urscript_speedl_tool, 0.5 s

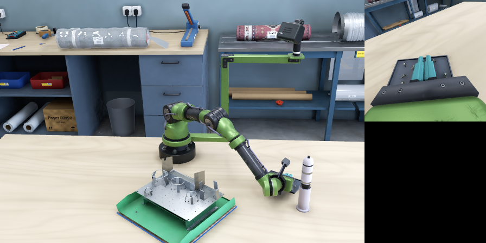R 391 887 1324, 51 34 79, 84 0 -55, 6. Camera 907, -2 42 91, 100 4 0

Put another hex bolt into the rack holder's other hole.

speedl(in_tool([0.061, -0.014, -0.055, -0.11, -0.08, 0.04]), a=5)
rq_move(255)
